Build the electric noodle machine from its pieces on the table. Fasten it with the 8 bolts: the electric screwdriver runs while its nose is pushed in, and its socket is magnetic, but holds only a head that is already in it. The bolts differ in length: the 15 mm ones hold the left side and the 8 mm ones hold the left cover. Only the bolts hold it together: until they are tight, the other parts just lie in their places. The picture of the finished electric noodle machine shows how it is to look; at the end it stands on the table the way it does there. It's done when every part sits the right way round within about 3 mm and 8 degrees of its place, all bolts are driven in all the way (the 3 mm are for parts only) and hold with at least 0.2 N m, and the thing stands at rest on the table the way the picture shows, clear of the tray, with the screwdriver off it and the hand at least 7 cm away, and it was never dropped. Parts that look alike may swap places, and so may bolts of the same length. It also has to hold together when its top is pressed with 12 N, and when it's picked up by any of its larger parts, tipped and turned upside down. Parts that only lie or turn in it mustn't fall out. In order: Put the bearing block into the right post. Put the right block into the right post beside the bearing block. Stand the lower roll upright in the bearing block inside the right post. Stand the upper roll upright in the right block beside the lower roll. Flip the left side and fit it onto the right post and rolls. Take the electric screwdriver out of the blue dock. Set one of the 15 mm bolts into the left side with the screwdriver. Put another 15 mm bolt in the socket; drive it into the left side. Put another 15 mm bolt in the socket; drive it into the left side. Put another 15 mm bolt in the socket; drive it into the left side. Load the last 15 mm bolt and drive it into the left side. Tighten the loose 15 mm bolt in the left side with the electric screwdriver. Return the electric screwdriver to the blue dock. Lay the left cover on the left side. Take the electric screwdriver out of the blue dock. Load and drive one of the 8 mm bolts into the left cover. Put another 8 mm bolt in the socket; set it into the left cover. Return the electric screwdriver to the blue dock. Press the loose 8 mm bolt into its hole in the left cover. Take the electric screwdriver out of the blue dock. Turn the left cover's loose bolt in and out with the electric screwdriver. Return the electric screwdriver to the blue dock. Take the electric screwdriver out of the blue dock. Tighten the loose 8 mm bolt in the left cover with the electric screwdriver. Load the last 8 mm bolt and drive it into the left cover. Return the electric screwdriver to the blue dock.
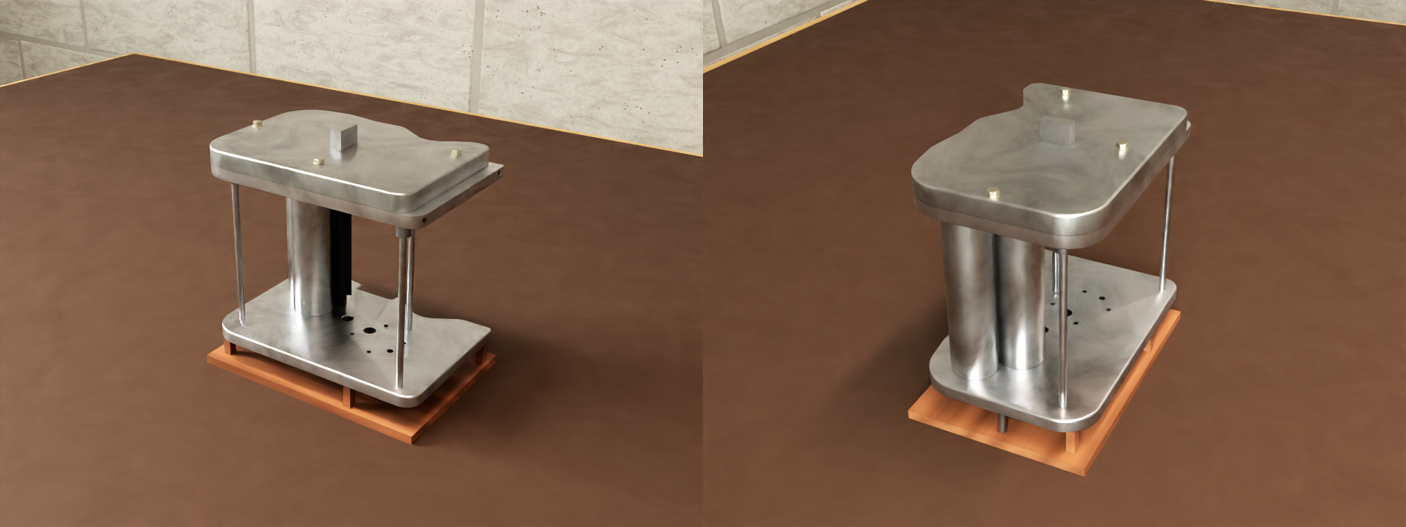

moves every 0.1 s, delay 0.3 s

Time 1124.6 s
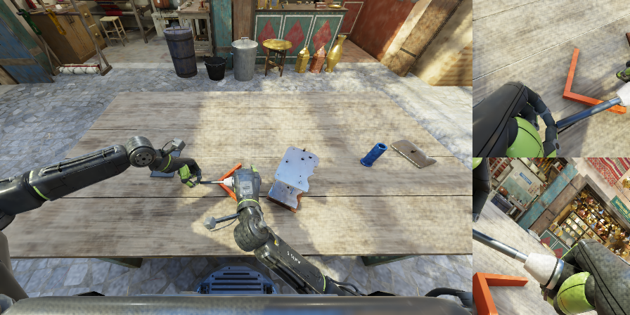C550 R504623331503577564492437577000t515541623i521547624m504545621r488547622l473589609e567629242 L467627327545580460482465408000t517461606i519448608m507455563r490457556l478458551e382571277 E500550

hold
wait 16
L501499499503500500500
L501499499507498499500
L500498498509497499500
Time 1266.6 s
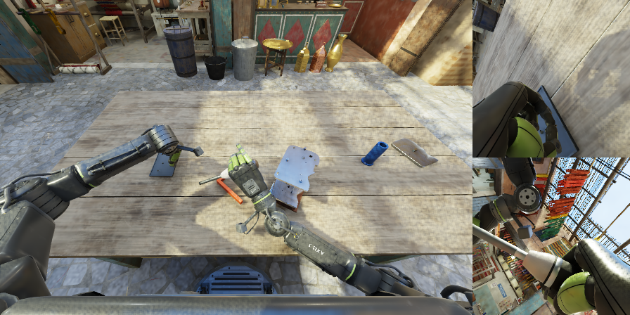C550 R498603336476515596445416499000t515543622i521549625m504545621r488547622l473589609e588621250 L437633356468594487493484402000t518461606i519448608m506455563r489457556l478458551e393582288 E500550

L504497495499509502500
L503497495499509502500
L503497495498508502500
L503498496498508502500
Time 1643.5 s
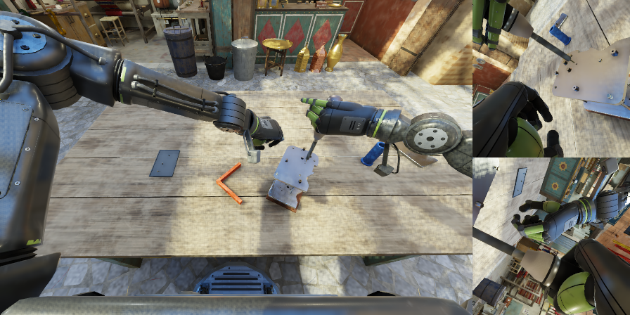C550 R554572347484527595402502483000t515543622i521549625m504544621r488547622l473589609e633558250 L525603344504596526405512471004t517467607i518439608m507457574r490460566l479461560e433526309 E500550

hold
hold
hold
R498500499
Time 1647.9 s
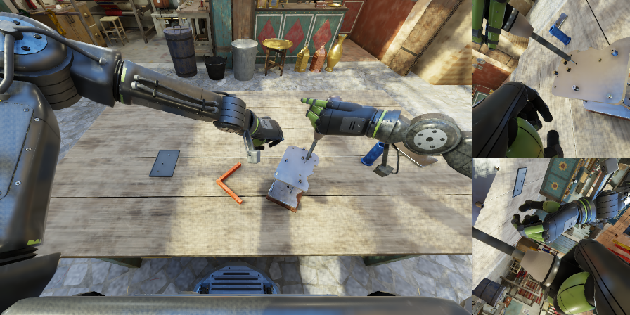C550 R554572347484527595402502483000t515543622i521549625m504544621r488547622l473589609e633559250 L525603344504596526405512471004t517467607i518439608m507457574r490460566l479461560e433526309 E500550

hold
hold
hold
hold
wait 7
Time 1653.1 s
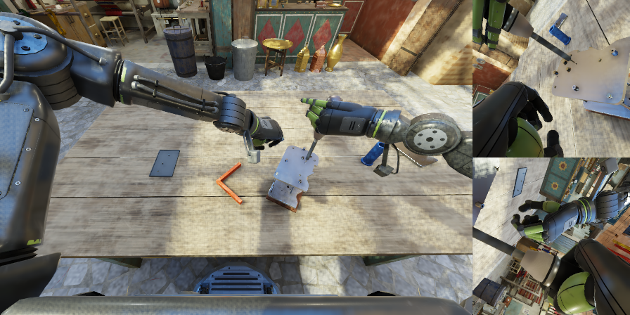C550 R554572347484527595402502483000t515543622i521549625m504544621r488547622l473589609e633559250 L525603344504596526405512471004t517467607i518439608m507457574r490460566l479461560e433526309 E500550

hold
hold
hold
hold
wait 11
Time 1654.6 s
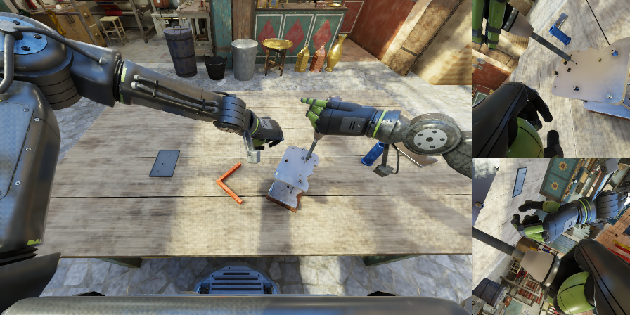C550 R554572347484527595402502483000t515543622i521549625m504544621r488547622l473589609e633559250 L525603344504596526405512471004t517467607i518439608m507457574r490460566l479461560e433526309 E500550

hold
R498500499 L499501499
R498503499e500506500 L499504499
R499504499 L499505499
R499502498
hold
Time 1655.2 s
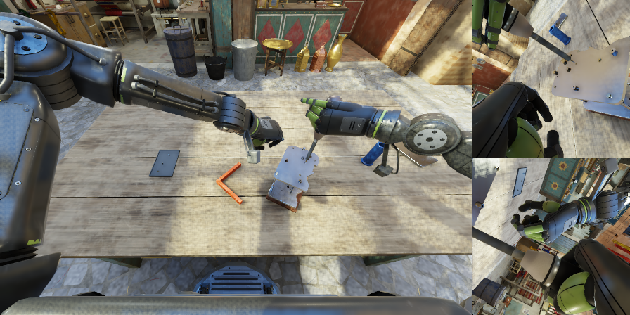C550 R554572347484527595402502483000t515543622i521549625m504544621r488547622l473589609e633559250 L525603344504596526405512471004t517467607i518439608m507457574r490460566l479461560e433526309 E500550

hold
R499498499
hold
hold
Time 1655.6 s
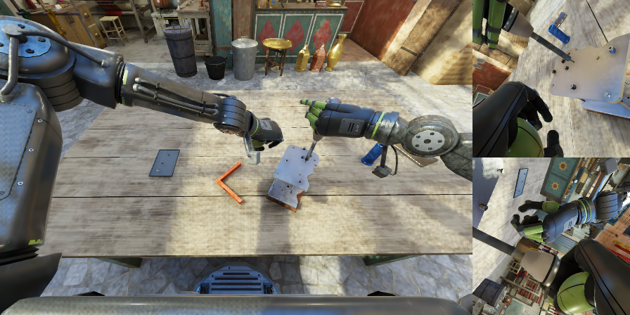C550 R554573347484527595402502483000t515543622i521549625m504544621r488547622l473589609e633559249 L525604344504596526405512471004t517467607i518439608m507457574r490460566l479461560e433527309 E500550

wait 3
R499499499
R499502498
R500504498
R500503498
hold
R499499499
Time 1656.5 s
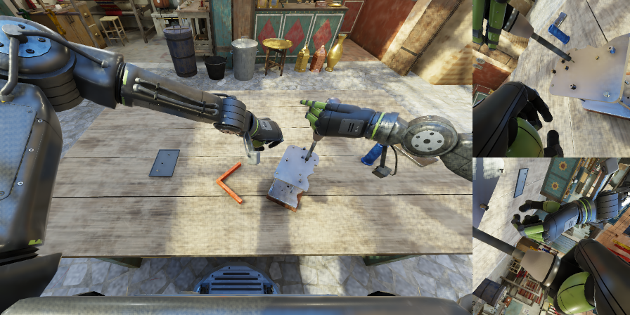C550 R554574347484527595401502483000t515543622i521549625m504544621r488547622l473589609e633560249 L525604344504596526405512471004t517467607i518439608m507457574r490460566l479461560e433527309 E500550

hold
hold
hold
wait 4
R500499498
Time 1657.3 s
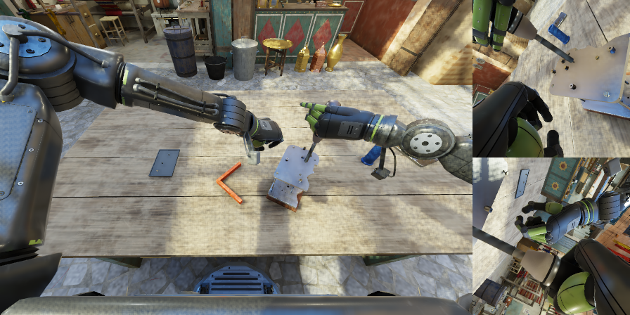C550 R554575347484528595401501483000t515543622i521549625m504544621r488547622l473589609e633560249 L525604345504596526405512471004t517467607i518439608m507457574r490460566l479461560e433527309 E500550

R501499498
R502499499
hold
R499499500
R496499502
R494499503
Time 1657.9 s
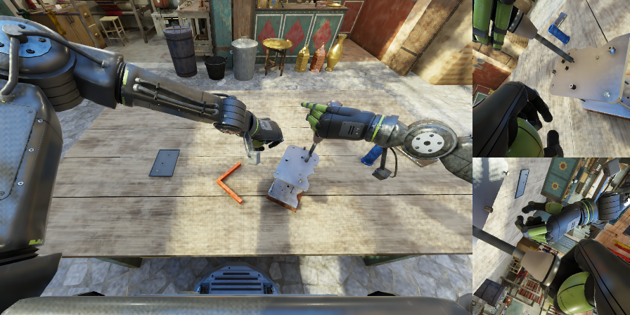C550 R555575347484528595401501483000t515543622i521549625m504544621r488547622l473589609e633559249 L525604345504596526405512471004t517467607i518439608m507457574r490460566l479461560e433527309 E500550

R495498502
R497498498
R498499493
R498499491
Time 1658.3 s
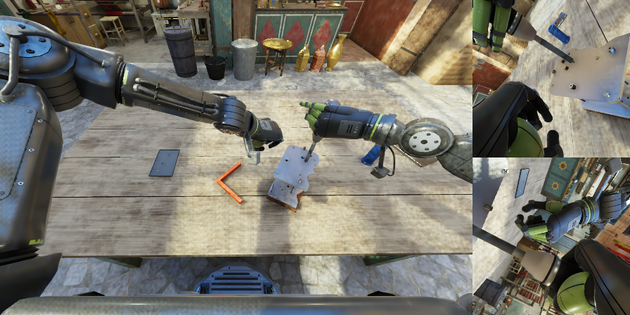C550 R554575348484528595401501483000t515543622i521549625m504544621r488547622l473589609e633560250 L525604345504596526405512471004t517467607i518439608m507457574r490460566l479461560e433527309 E500550

Rt508521491
hold
R499499502
R500499503
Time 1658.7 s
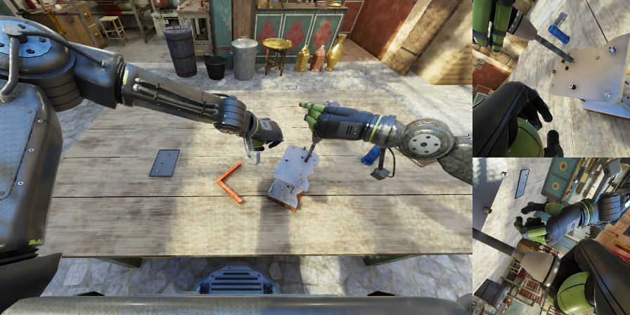C550 R554575347484528595401502483000t515543622i521549625m504544621r488547622l473589609e633560249 L525604344504596526405512471004t517467607i518439608m507457574r490460566l479461560e433527309 E500550

R500499501
hold
hold
R499499499
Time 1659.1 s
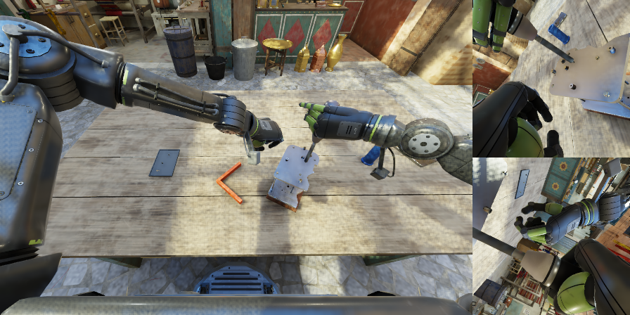C550 R554575347484528595402502483000t515543622i521549625m504544621r488547622l473589609e633560250 L525604345504596526405512471004t517467607i518439608m507457574r490460566l479461560e433527309 E500550

hold
hold
hold
hold
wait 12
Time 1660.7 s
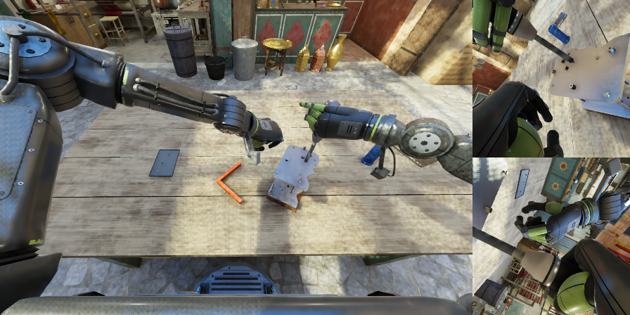C550 R554575348484528595401502483000t515543622i521549625m504544621r488547622l473589609e633560250 L525604345504596526405512471004t517467607i518439608m507457574r490460566l479461560e433527309 E500550

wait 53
R499500499
R499502499
R498503499
R498504499
R499504499
R499504499
R499504498
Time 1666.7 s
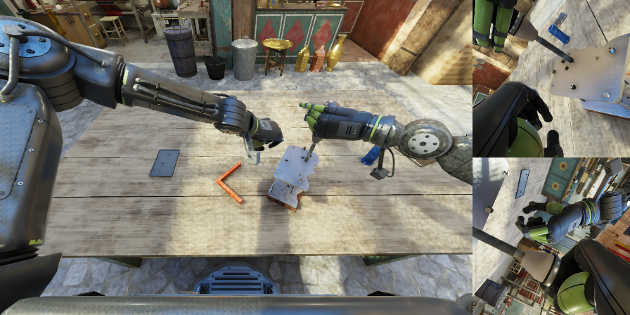C550 R554576348484528595401502483000t515543622i521549625m504544621r488547622l473589609e633560250 L525604345504596527405512471004t517467607i518439608m507457574r490460566l479461560e433527309 E500550

R499504498
hold
R499504499
hold
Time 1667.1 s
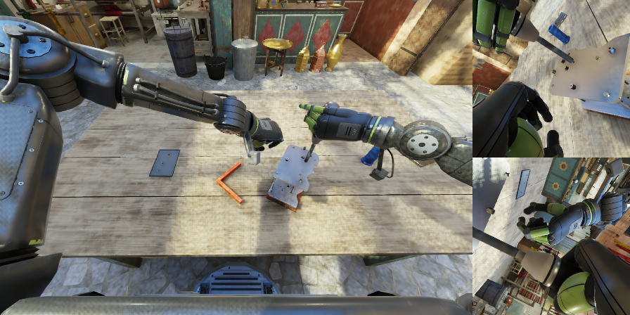C550 R554576348484528595401502483000t515543622i521549625m504544621r488547622l473589609e633560250 L525604345504596527405512471004t517467607i518439608m507457574r490460566l479461560e433527309 E500550

R499504499
hold
hold
R499504499
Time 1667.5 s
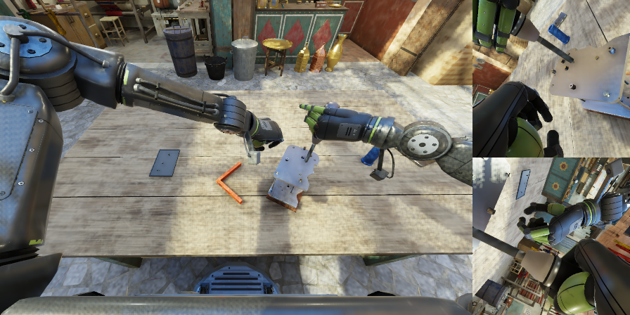C550 R554577348484528595401502483000t515543622i521549625m504544621r488547622l473589609e633560250 L525604345504596527405512471004t517467607i518439608m507457574r490460566l479461560e433527309 E500550

hold
hold
hold
hold
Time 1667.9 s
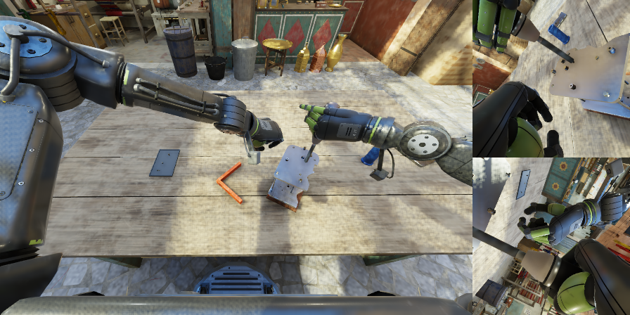C550 R554577348484528595401501483000t515543622i521549625m504544621r488547622l473589609e633560250 L525604345504596527405512471004t517467607i518439608m507457574r490460566l479461560e433527309 E500550

hold
hold
hold
hold
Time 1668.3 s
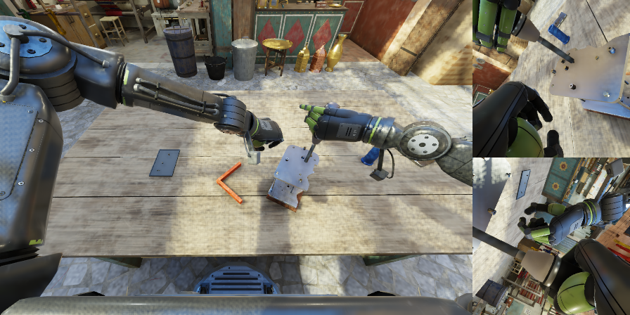C550 R554577348484528595401501483000t515543622i521549625m504544621r488547622l473589609e633560250 L525604345504596526405512471004t517467607i518439608m507457574r490460566l479461560e433527309 E500550

hold
R499504499
hold
R499504499
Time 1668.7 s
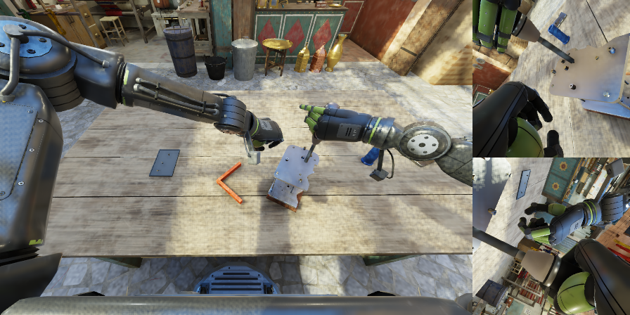C550 R554577348484528595401501483000t515543622i521549625m504544621r488547622l473589609e633560250 L525604345504596527405512471004t517467607i518439608m507457574r490460566l479461560e433527309 E500550

hold
R498504499
hold
R498504499
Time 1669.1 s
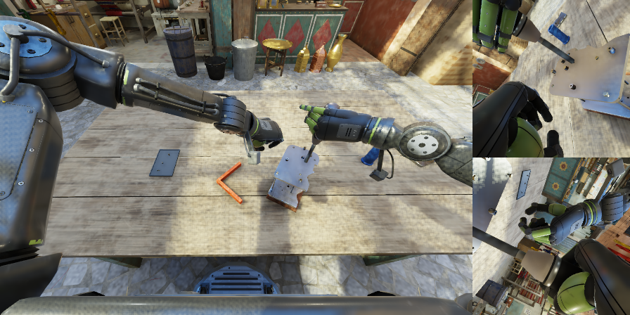C550 R555577348484528595401501483000t515543622i521549625m504544621r488547622l473589609e633560250 L525604345504596527405512471004t517467607i518439608m507457574r490460566l479461560e433527309 E500550

Rt508522490
hold
hold
hold
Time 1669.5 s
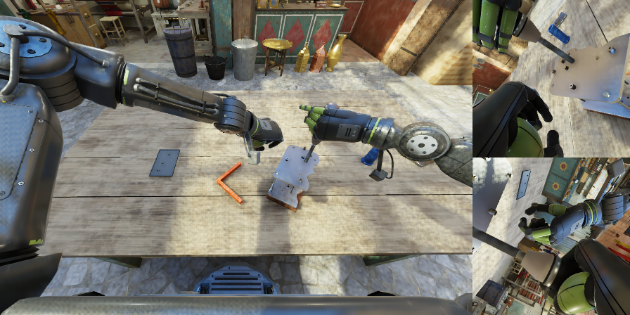C550 R554577348484528595401501483000t515543622i521549625m504544621r488547622l473589609e633560250 L525604345504596527405512471004t517467607i518439608m507457574r490460566l479461560e433527309 E500550

R498504498500500500500
R498504498499500500500
R499504498498499499500i497473485
hold
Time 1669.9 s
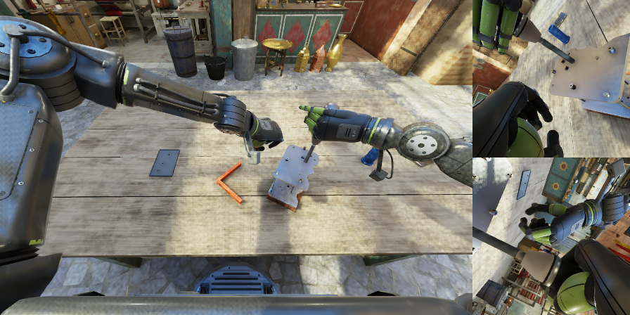C550 R554577348484528595401501483000t515543622i521549625m504544621r488547622l473589609e633560250 L525604345504596527405512471004t517467607i518439608m507457574r490460566l479461560e433527309 E500550

R499504498498500500500
R499504497t507521491
R499504496498500499500i497473485
R499504496497500499500
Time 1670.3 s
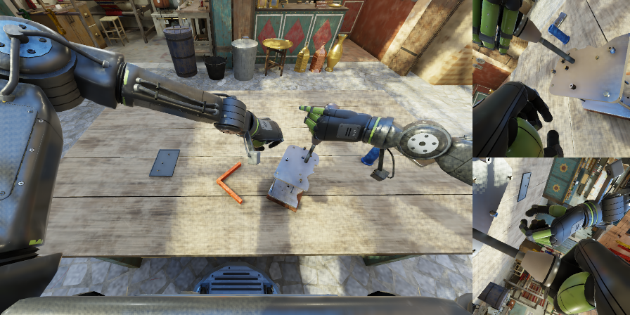C550 R554578347484531594402501482000t515543622i521550625m504544621r488547622l473589609e633560250 L525604345504596526405512471004t517467607i518439608m507457574r490460566l479461560e433527309 E500550

R499504497497500499500
R499504497497500499500
R499504496496500499500
R499505496
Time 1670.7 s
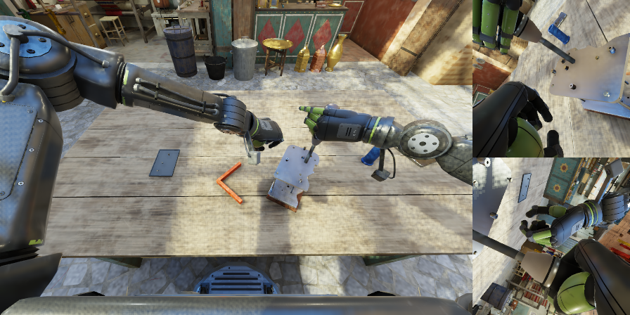C550 R554578347484532593402501483000t515543622i521549625m504544621r488547622l473589609e633560250 L525604345504596526405512471004t517467607i518439608m507457574r490460566l479461560e433527309 E500550

hold
hold
R500504496
hold
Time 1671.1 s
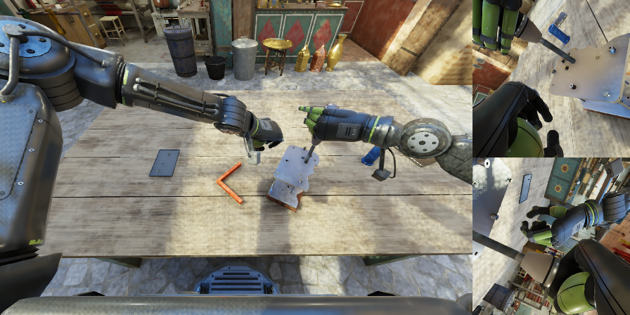C550 R554578347484534593401501483000t515543622i521549625m504544621r488547622l473589609e633560250 L525604344504596526405512471004t517467607i518439608m507457574r490460566l479461560e433527309 E500550

R500505497
hold
R500505496
R500506496
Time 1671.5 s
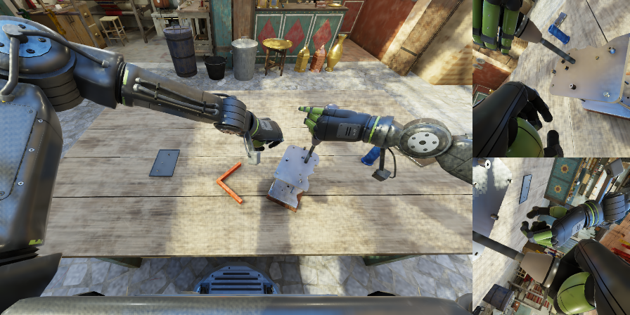C550 R554579347484534593402501483000t515543622i521549625m504544621r488547622l472589609e633560250 L525604345504596526405512471004t517467607i518439608m507457574r490460566l479461560e433527309 E500550

hold
R499507496
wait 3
R500506497
R500504497500500500500
R500501498503500500500i497473485
R500500499503499500500
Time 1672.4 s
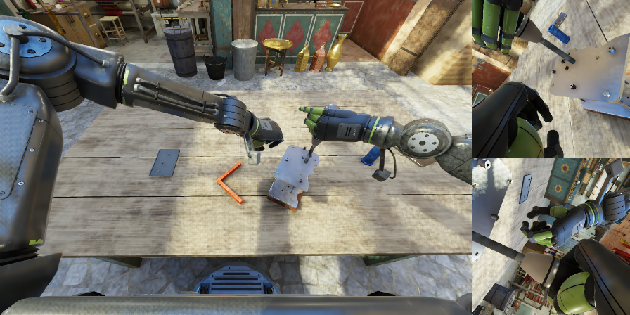C550 R555579347484534593401501483000t515543622i521549625m504544621r488547622l472589609e633560250 L525604345504596526405512471004t517467607i518439608m507457574r490460566l479461560e433527309 E500550

R499499500503499500500
R499500500502500500500
hold
hold
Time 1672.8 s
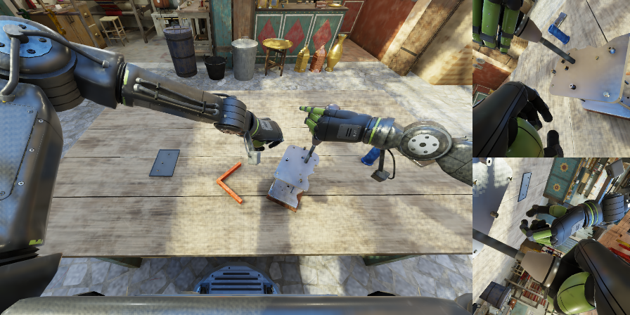C550 R555578347484530594402501483000t515543622i521549625m504544621r488547622l472589609e633560249 L525604345504596526405512471004t517467607i518439608m507457574r490460566l479461560e433527309 E500550

hold
hold
hold
hold
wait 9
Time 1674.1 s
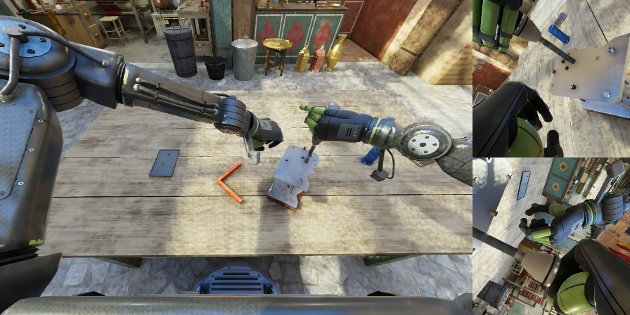C550 R555578347484529594402501483000t515543622i521549625m504544621r488547622l472589609e633560249 L525604345504596526405512471004t517467607i518439608m507457574r490460566l479461560e433527309 E500550

hold
hold
hold
hold
hold
hold
hold
hold
Rt506522491
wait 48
L499500498
R498499499 L497500497498499499500
R498496499 L495501495496496498500
R498490499 L492502493494494496500
R497484499 L490504491491492495500
R493476497501500500500 L487505489489491495500
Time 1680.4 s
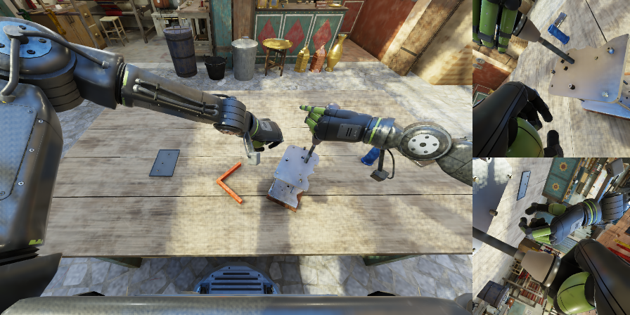C550 R555577347484529594401501483000t515543622i521549625m504544621r488547622l472589609e633560249 L524604344504597525406512469004t517467607i518439608m507457574r490460566l479461560e432528309 E500550

R487477492 L485505487488490494500
R479481489 L485505485488489493500
R471486486500500500500 L485505485489489492500
R463490483500500501500 L486505487490491493500
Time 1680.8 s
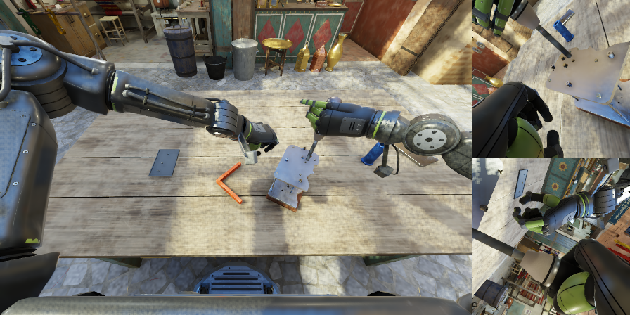C550 R553572347484529594402501483000t515543622i521549625m504544621r488547622l473589609e633559250 L521606340508599514410513458004t517467607i518439608m507457574r490460566l479461560e427531309 E500550

R461494481 L489504489492493494500
R465498484500500501500 L492503492495495496500
R472503488 L495502495497497498500
R482508492 L498500498
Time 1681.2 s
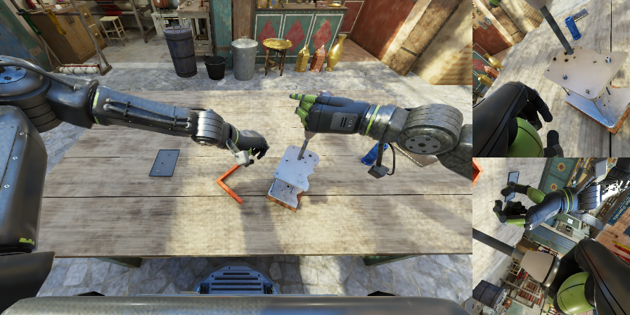C550 R542566342483528594402501482000t515543622i521549625m504544621r488547622l473589609e632561256 L515609334517598499419514443004t517467607i518439608m507457574r490460566l479461560e417537308 E500550

R490510494
R495511496500500500500
R498510497e500502498
R499507498
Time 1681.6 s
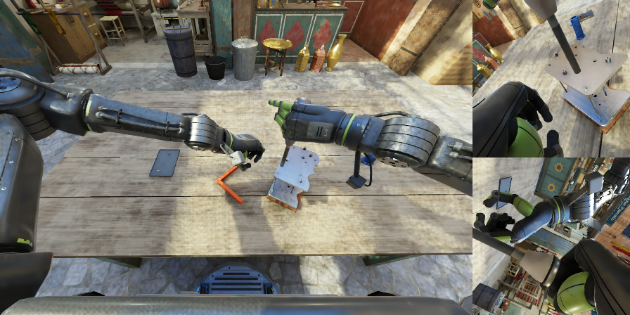C550 R531568337483528595402500483000t515543622i521549625m504544621r488547622l473589609e629566264 L514610332521598495423514438004t517467607i518439608m507457574r490460566l479461560e414540307 E500550

R499504499
hold
hold
hold
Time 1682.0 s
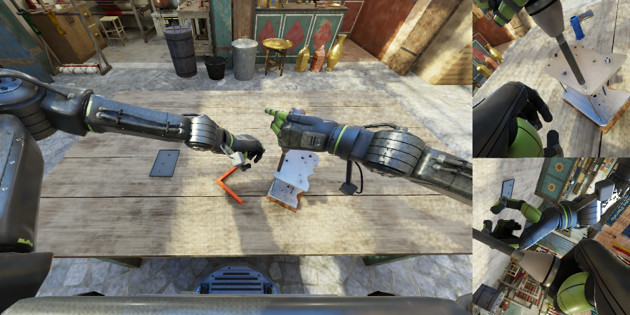C550 R530573336483527595402500483000t515543622i521549625m504544621r488547622l473589609e628568264 L514610332521598495423514438004t517467607i518439608m507457574r490460566l479461560e414540307 E500550

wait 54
Rt506522491
hold
hold
hold
hold
hold
hold
hold
hold
hold
hold
hold
hold
hold
hold
hold
hold
hold
R499499498
R499499498500500499500
R498499498
R498499498
hold
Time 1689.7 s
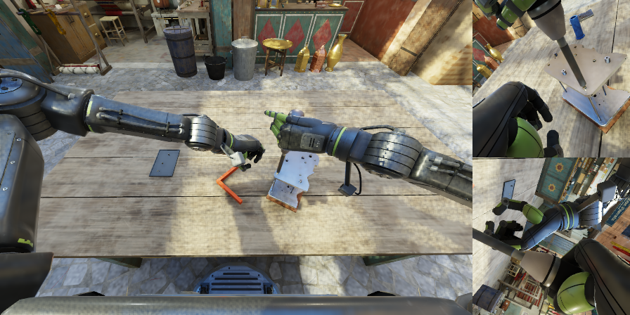C550 R530574336483528595402500483000t515543622i521549625m504544621r488547622l473589609e628568264 L514610332521598495423514438004t517467607i518439608m507457574r490460566l479461560e414540307 E500550

R499499498
hold
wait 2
R499498499500500499500
hold
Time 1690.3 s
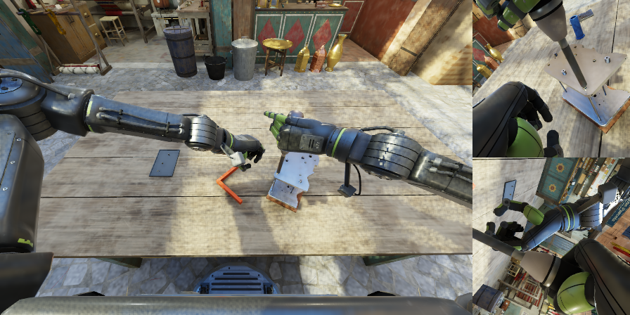C550 R529574336483527595402501483000t515543622i521549625m504544621r488547622l473589609e628569264 L514610332521598495423514438004t517467607i518439608m507457574r490460566l479461560e414540307 E500550

R499498499500500500500
hold
R499499498
R498500498
R498502498
R498504498
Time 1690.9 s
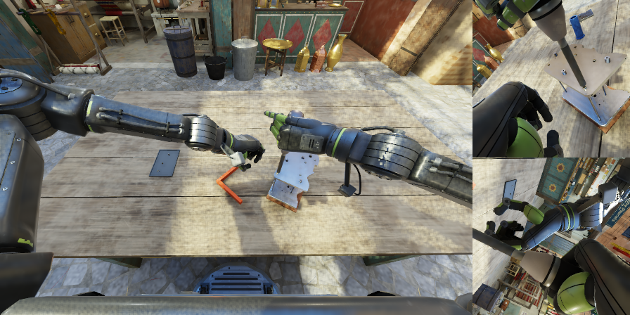C550 R530574336483527595402501483000t515543622i521549625m504544621r488547622l473589609e628569264 L514610332521598495423514438004t517467607i518439608m507457574r490460566l479461560e414540307 E500550

R499505498
R499505499
R500506499
R500506500
